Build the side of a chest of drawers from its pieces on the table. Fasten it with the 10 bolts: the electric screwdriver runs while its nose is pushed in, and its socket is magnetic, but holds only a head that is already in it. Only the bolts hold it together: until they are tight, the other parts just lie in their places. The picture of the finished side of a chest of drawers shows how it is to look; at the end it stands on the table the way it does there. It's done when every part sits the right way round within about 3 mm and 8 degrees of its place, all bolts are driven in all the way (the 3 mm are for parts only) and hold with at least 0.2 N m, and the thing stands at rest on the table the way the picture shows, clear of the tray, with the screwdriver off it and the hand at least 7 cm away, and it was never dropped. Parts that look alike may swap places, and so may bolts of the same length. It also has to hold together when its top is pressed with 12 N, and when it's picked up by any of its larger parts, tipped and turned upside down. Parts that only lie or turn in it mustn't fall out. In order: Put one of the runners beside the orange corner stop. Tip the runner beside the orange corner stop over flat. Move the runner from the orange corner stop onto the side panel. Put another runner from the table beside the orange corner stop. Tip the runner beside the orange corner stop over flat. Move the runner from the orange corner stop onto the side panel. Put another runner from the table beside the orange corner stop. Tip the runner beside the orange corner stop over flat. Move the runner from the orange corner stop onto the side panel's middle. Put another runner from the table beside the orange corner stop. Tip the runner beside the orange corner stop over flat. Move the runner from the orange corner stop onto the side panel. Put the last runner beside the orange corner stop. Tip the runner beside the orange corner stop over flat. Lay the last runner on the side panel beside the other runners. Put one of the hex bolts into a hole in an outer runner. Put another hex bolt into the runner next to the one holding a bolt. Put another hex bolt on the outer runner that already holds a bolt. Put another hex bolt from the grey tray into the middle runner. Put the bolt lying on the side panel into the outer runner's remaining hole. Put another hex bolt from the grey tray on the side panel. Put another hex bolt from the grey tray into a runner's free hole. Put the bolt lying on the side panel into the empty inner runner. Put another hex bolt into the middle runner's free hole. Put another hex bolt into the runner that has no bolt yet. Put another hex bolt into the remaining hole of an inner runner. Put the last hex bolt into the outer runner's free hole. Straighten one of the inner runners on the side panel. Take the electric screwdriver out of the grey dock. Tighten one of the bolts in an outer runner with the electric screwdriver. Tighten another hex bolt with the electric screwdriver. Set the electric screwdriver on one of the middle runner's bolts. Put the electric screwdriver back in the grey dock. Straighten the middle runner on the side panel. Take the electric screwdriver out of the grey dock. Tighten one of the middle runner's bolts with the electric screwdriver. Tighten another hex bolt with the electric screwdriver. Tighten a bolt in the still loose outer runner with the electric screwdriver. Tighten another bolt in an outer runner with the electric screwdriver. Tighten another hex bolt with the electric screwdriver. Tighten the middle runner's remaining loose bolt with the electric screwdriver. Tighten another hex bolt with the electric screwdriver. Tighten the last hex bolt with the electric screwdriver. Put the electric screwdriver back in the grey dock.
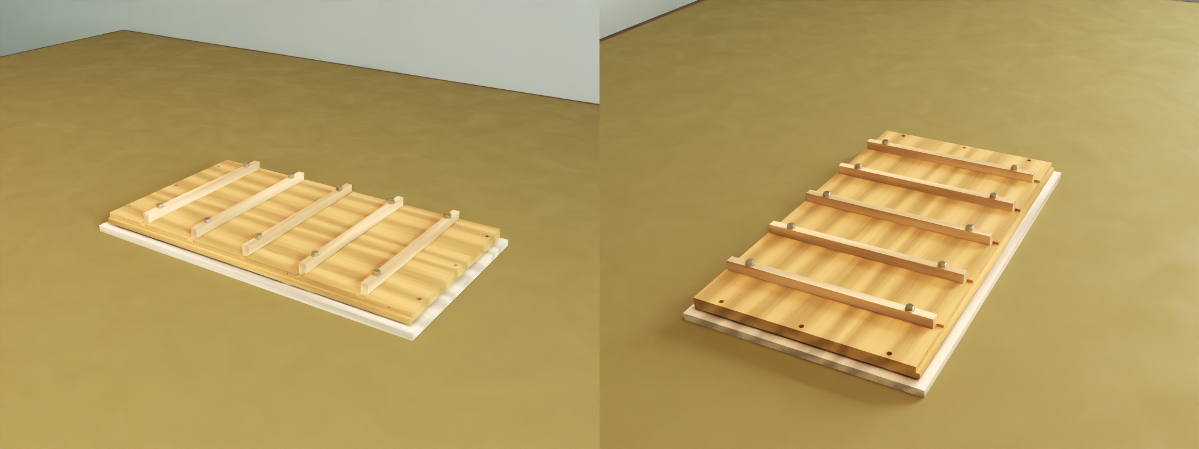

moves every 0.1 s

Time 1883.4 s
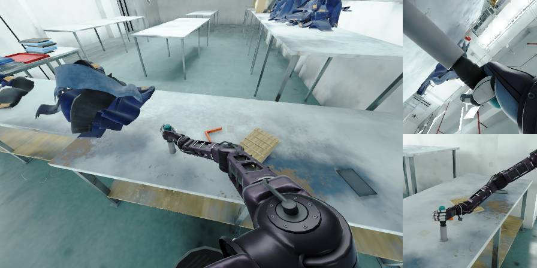C545 R452636396476500597403500476021t512522604i518556605m504556605r490556602l477558591e526600319 E466544

Rt502515496i499491498m500495499
Rt503523492i499487496m500492498r500498500l500498501
Rt502520492i500489496m500493498r500493500l500493500
Rt502521489i500488495m500492497r500492500l500496500
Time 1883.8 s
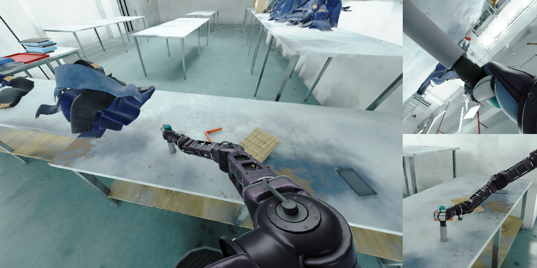C545 R452636396476500597403500476000t514539599i518546603m504548603r490552602l477554592e526600319 E466544

Rt502516491l500497499
Rt502516492i499487495m500495499r500496500l501498500
Ri499486494r500497500
Rt502516492i499485494m500496499r500497500
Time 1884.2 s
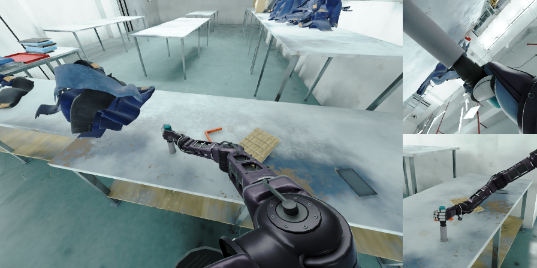C545 R452636396476500597403501476000t514540599i521544603m504543602r490546602l477554592e526600319 E466544

Rt502518491m500496499r500497500
Rt503519490l500498499
Ri502484493r500498500
Rt504520490m501497499l501499500
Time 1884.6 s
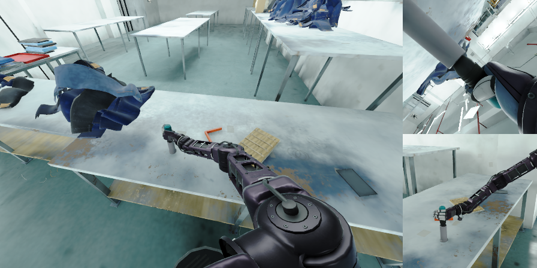C545 R452636396476500597403501476000t513539599i516545604m503541602r490543603l477552591e526600319 E466544

hold
Ri500484492l500499500
R499498497
R499495497
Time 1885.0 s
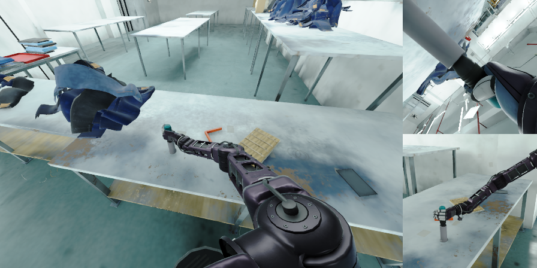C545 R452636396476500597403501476000t514539600i517545604m504540602r490543603l477553591e526600318 E466544

R500492497
R501488498
R501483497
R500479497
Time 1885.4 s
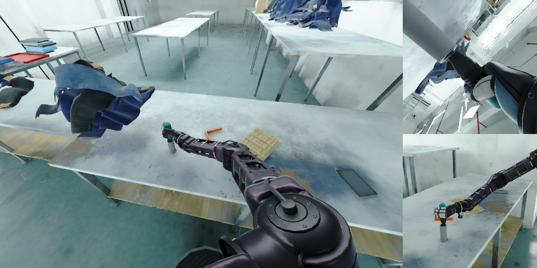C545 R453631396476500597403501476000t514539600i517545604m504540602r490543603l477553591e530599319 E466544

R499475498l501499500
R498472498499500500500
R499469498
R500466497l500499500
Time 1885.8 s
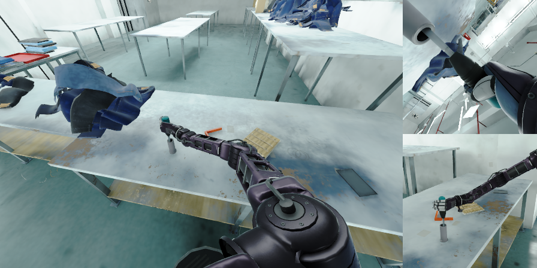C545 R452620396476500597403500476000t514539600i517545604m504540602r490543603l477553591e535599319 E466544

R500466498
R499468498
R499473498
R501479500t503519490
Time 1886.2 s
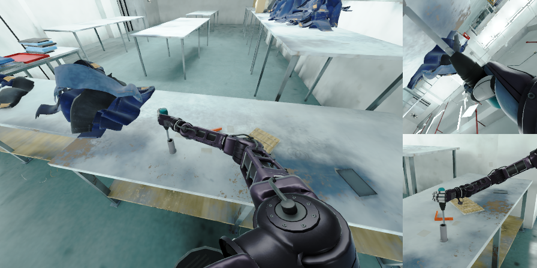C545 R452609396476500597403500476000t514539600i517545604m504540602r490543603l477553591e539595321 E466544

R501486500
hold
Ri499484492
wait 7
Rl501499500
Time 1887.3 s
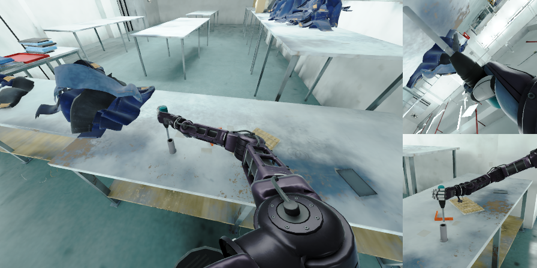C545 R452606396476500597403500476000t514539600i518545604m504540602r490543603l477553591e541592323 E466544

Rt503519491
hold
hold
Rt503519490
Ri499483492
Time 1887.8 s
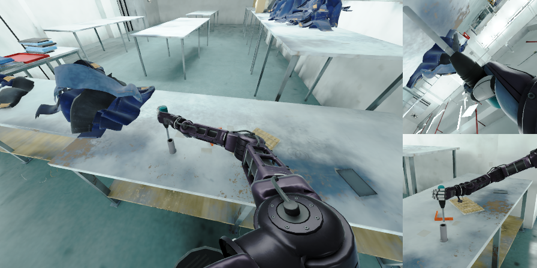C545 R452606396476500597403500476000t514539600i518545604m504540602r490543603l477553591e541592323 E466544

hold
Ri499483491
hold
Rl500499500
hold
hold
hold
hold
Rt503518491
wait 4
Rl501498500
hold
hold
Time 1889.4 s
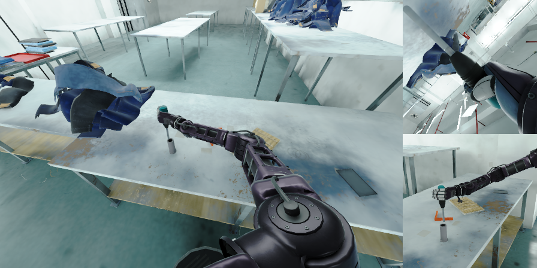C545 R452606396476500597403500476000t514539600i518544604m504540602r490543602l477552592e541592323 E466544

hold
hold
hold
hold
hold
Ri499483491
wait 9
Rl500499500
hold
B499498498
Rt503518492l500498499 B497489492
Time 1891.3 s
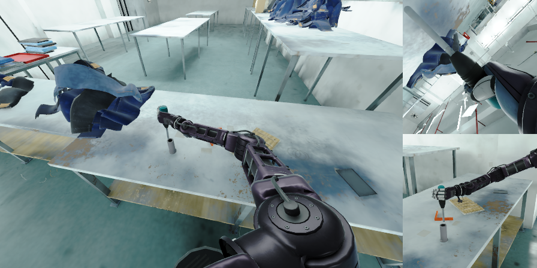C545 R453606396476500597403500476000t514539600i517545604m504540602r490543602l477552592e541592323 E466544

B493475484
Rt503518491 B490463476
B487456470
B487455468
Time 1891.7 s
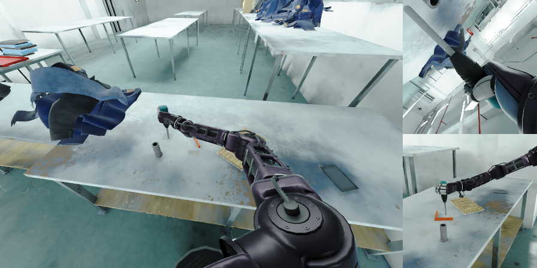C545 R453606396477500597403500477000t514538601i517545604m504540602r490543602l477551591e546592324 E466544

B488460472
B492470480
B495483489
B498492494
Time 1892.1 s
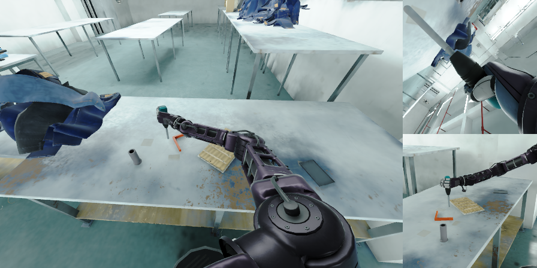C545 R451606396476500597403500476000t514538601i517545604m504540602r490543602l477551591e538592322 E466544

B498487490
B497474482
B494462475
B493456470
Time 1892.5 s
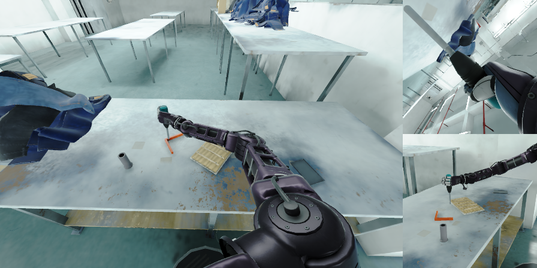C545 R453606396477500597403501477000t514538601i517545604m504540602r490543602l477551591e542592323 E466544

Ri500482490 B493455469
B494462474
Rt502518491 B496472482
B498485490
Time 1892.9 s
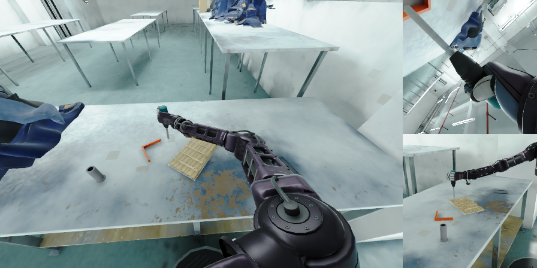C545 R452606396476500597403500476000t514538601i517544603m504540602r490543602l477551591e541592323 E466544

hold
hold
hold
Rl500500501
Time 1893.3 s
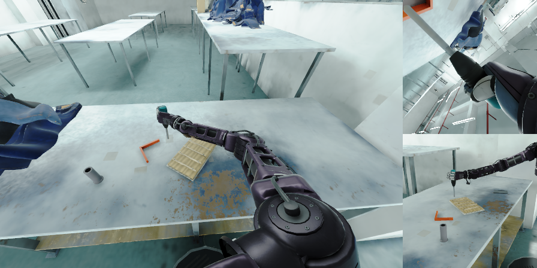C545 R452606396476500597403501476000t514538601i517544603m504540602r490543602l477551591e541592323 E466544

hold
hold
Rl501497499
hold
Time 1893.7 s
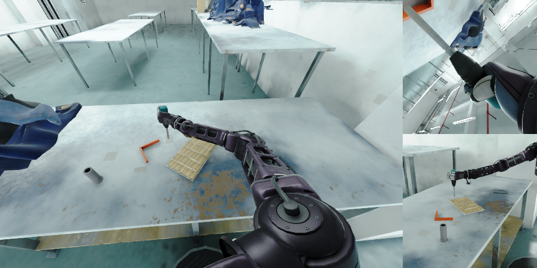C545 R452606396476500597403500476000t514538601i517544603m504540602r490543602l477552592e540592323 E466544

hold
Rl500499500
R500498498
hold
R495498493500501500500
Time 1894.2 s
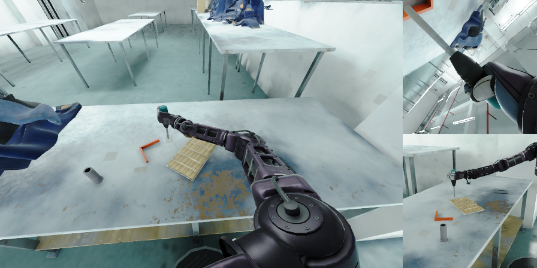C545 R452606396476500597403500476000t514538601i517544603m504540602r490543602l477551591e541592323 E466544

R490498485500502500500
R484498476500504499500
R480498469500505499500
R476499464500506498500
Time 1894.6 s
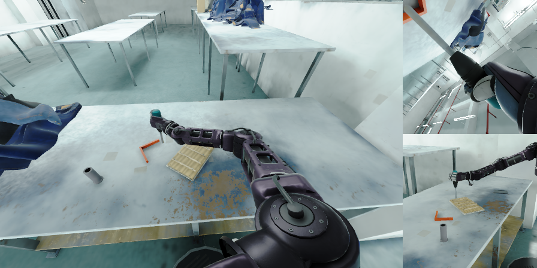C545 R445606386482500598402501482000t514538601i517544603m504540602r490543602l477551591e539589324 E466544

R474499460500507498500
R472497458501507499500
R470496457501507499500
R471496458501507499500e468508494
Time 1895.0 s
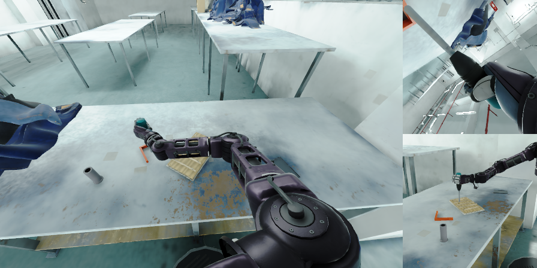C545 R436605371491499600400503491000t514538601i517544603m504540602r490543602l477551591e529592323 E466544

R474498459500507499500
R484500466500506499500t503518492
R495502473500505499500
R511505482
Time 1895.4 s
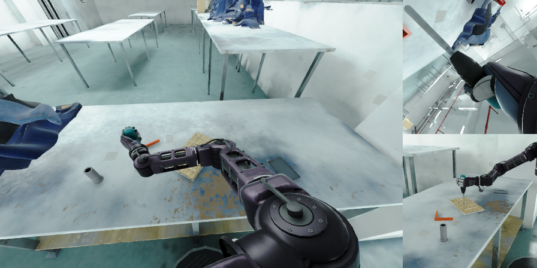C545 R430606356500498600400505500000t514538601i517544603m504540602r490543602l477551591e519596320 E466544

R524509490500502500500t503519491
R535512497
R541513502e538501502
R544514504
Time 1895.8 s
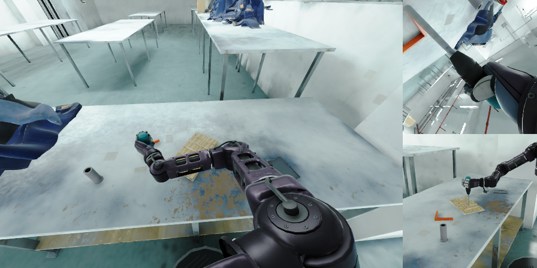C545 R445612356501498600400505501000t514538601i517544603m504540602r490543602l477551591e531598320 E466544

R545514504
R545514503
R547514503e543493495
R548513504
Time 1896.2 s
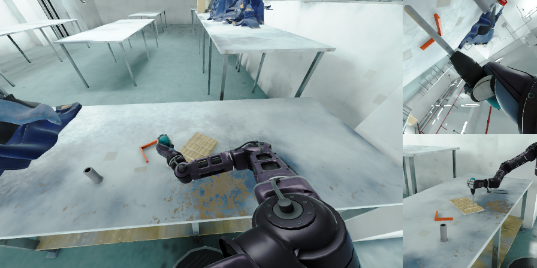C545 R461617357501498600400505501000t514538601i517544603m504540602r490543602l477551591e549597318 E466544

R547513504
R545513504
R542512503
R535510503e525488494
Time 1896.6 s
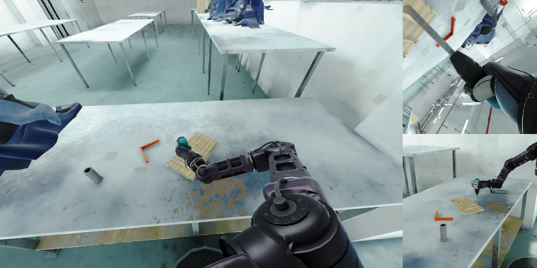C545 R480623359501498600400505501000t514538601i517544603m504540602r490543602l477551591e564593315 E466544

R527508502
R516504501
R506501500
hold
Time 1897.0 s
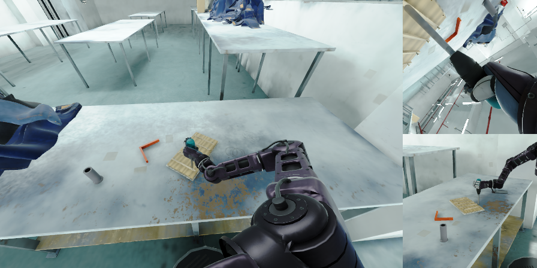C545 R488625360501498600400505501000t514538601i517544603m504540602r490543602l477551591e569590313 E466544

hold
hold
hold
hold
hold
hold
R500499499
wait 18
R499500499500500500500
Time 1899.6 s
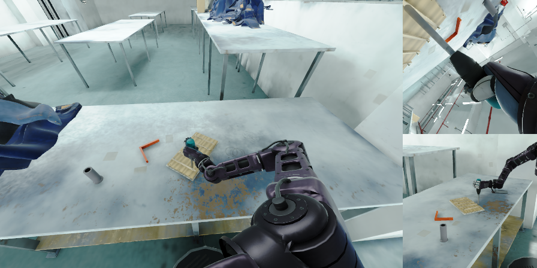C545 R488625361501498600400505502000t514538601i517544603m504540602r490543602l477551591e569590313 E466544

R499502499501500499500
R499503499501500498500
R499503498
hold
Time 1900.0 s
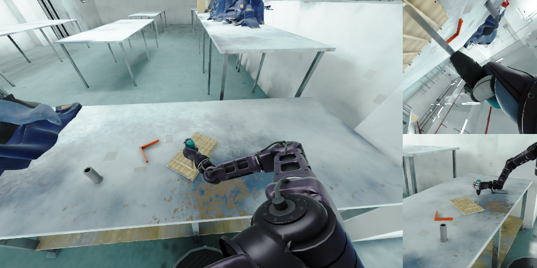C545 R488627360501496600400506502000t514538601i517544603m504540602r490543602l477551591e568591313 E466544

R500500499
Rt502519491
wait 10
R499500499
R499501499
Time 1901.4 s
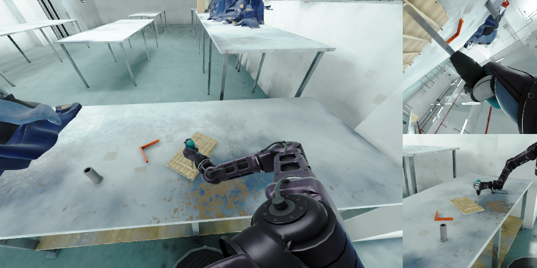C545 R488627361501496600400506502000t514538601i517544603m504540602r490543602l477551591e568591313 E466544

R499502498
R500502498
R500502499
R500502499
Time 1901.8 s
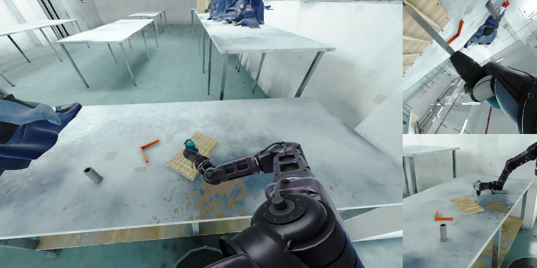C545 R488628361501496600400506502000t514538601i517544603m504540602r490543602l477551591e568592313 E466544

R499503499
hold
hold
R499502499i499483491
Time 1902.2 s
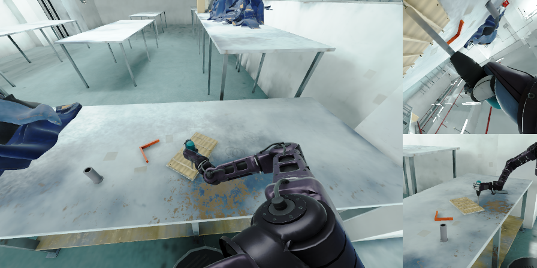C545 R488629361501497600400506502000t513538601i517544603m504540602r490543602l476551591e568592313 E466544

Rt503519491
Ri499483491
hold
R499502499
